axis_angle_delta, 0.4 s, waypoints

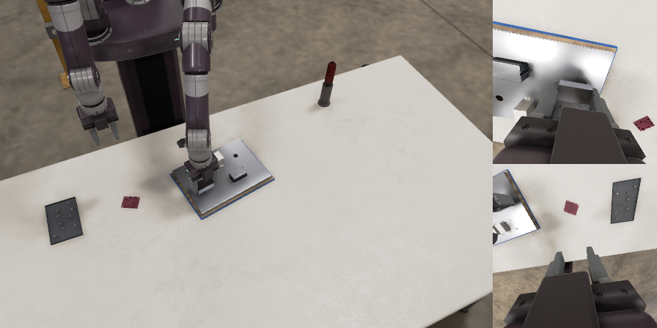R 393 -251 247, 0 0 -100, 0 -100 0, 45. L 525 -15 45, 1 1 -100, 15 -99 -1, 58. Base. Camera 1300 -242 1193, -55 27 -79, 42 91 2

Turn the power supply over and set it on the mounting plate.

right position: 0.0 0.0 0.0; rotation: -0.95 0.31 0.05 0.1
left position: 0.0 0.0 -0.3; gripper: 4.8
base: 0.0 0.0 0.0
